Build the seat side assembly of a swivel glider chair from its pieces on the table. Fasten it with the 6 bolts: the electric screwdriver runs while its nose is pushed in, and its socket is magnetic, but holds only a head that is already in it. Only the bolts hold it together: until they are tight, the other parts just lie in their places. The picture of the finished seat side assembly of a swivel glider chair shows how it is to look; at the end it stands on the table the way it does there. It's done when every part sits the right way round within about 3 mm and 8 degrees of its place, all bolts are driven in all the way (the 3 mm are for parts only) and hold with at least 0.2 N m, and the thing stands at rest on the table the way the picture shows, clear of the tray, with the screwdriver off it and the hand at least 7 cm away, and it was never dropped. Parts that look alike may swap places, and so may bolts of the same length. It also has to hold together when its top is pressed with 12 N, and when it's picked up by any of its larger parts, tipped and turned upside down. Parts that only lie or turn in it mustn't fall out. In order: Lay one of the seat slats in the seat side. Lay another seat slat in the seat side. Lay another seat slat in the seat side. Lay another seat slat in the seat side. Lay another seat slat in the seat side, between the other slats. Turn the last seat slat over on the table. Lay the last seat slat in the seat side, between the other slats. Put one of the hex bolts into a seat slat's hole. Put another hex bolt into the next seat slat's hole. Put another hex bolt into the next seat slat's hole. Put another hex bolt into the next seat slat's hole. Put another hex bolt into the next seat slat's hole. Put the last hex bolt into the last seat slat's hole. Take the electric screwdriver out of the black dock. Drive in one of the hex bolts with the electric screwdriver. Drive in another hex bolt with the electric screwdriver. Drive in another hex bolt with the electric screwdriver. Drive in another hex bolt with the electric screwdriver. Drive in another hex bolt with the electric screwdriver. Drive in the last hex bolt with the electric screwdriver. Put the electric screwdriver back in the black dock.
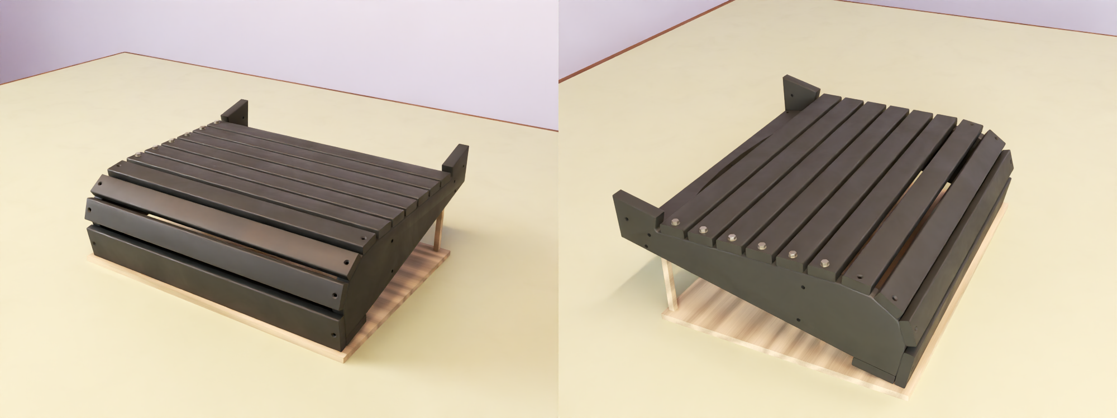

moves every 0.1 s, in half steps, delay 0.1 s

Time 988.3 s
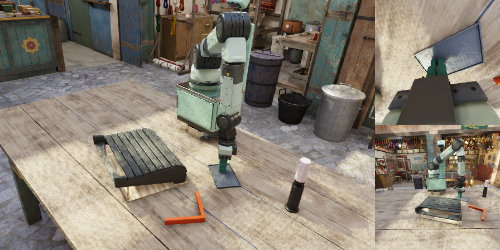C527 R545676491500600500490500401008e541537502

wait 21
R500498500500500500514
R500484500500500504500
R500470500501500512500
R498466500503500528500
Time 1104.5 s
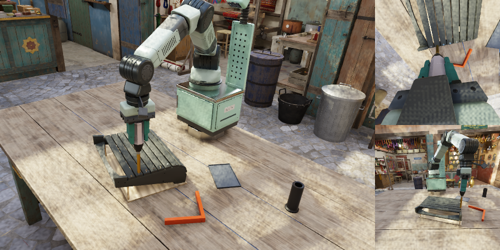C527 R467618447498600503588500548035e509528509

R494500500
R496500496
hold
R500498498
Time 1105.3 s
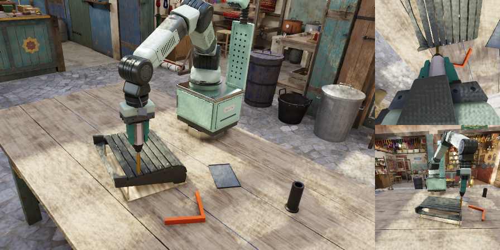C527 R466618447499600503588500548035e509529509

hold
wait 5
R500504500
hold
R500506500
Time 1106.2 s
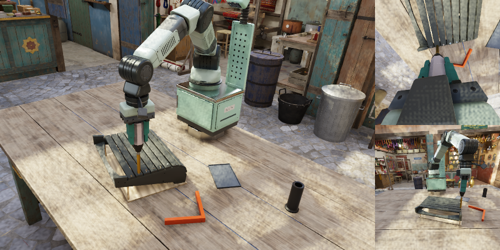C527 R466618447499600503588500548035e509529509

hold
R500506500
hold
R500506500
hold
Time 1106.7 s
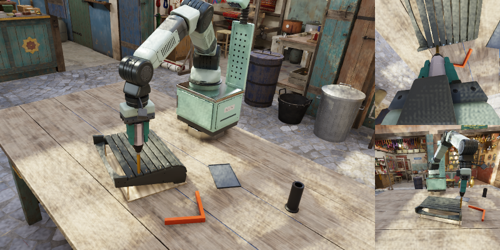C527 R466619447499600503588500548035e509529509

R500508500
hold
hold
hold
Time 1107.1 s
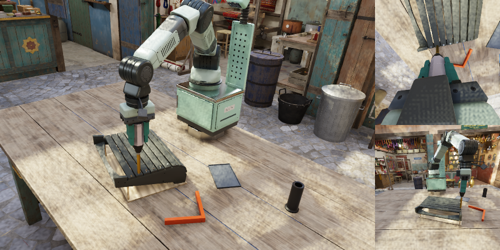C527 R466619447499600503588500548035e509529509

hold
hold
R500508500
hold
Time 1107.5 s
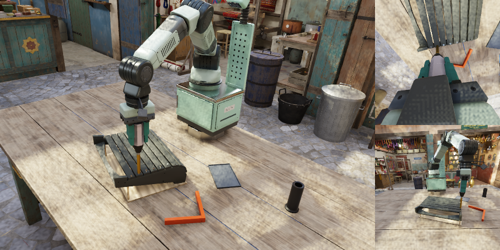C527 R466619447499600503588500548035e509529509

R500506500
hold
hold
hold
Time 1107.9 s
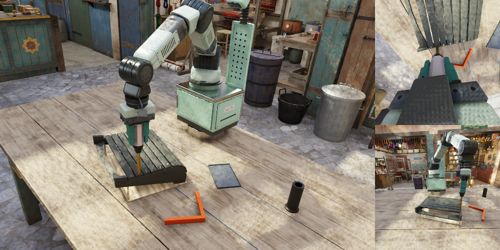C527 R466619447499600503588500548035e509529509

hold
hold
hold
hold
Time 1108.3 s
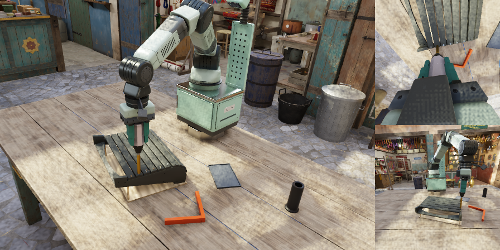C527 R466619447499600503588500548035e509529509

hold
R500506500
hold
R500508500
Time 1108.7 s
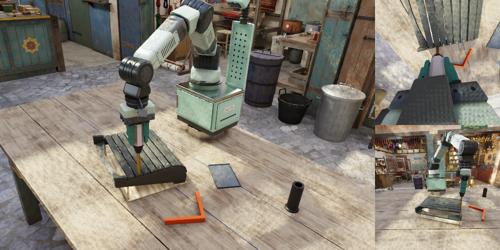C527 R466619447499600503588500548035e509529509

hold
hold
hold
hold
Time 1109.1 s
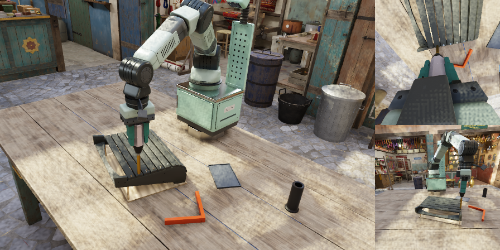C527 R466620447499600503588500548035e509529509

hold
R500508500
hold
hold
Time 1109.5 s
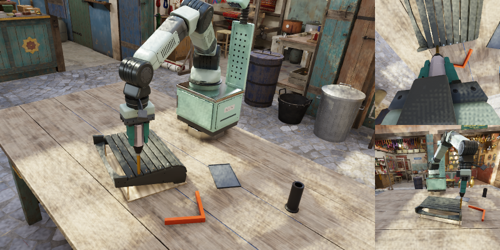C527 R466620447499600503588500548035e509529509

hold
hold
hold
R500508500
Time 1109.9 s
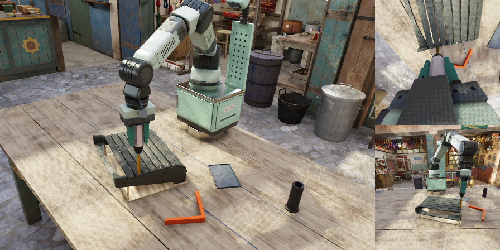C527 R466620447499600503588500548035e509529509

hold
hold
hold
hold
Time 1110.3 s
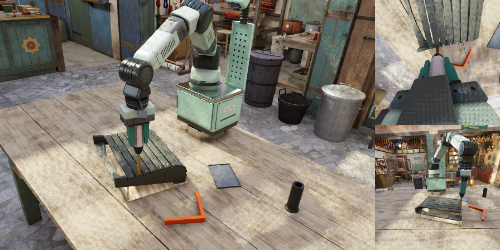C527 R466620447499600503588500548035e508529509

hold
R500508500
hold
hold
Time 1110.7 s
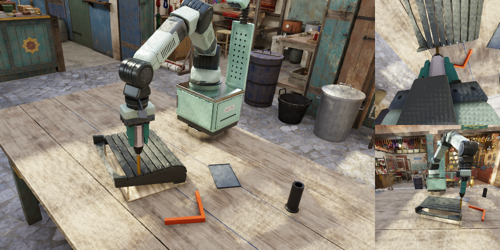C527 R466620447499600503588500548035e508529509

hold
hold
hold
R500508500
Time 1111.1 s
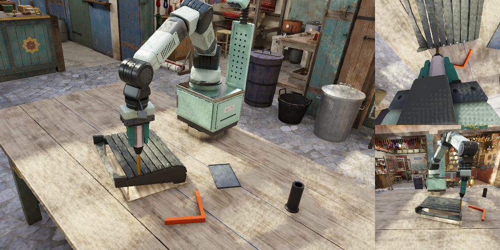C527 R466620448499600503588500548035e508529509

hold
hold
hold
hold
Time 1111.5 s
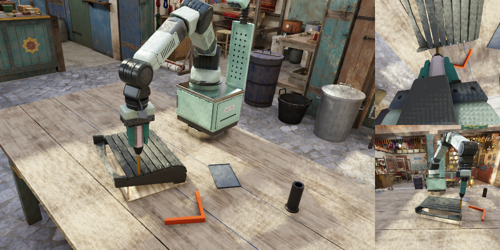C527 R466621448499600503588500548035e508529509

hold
hold
hold
hold
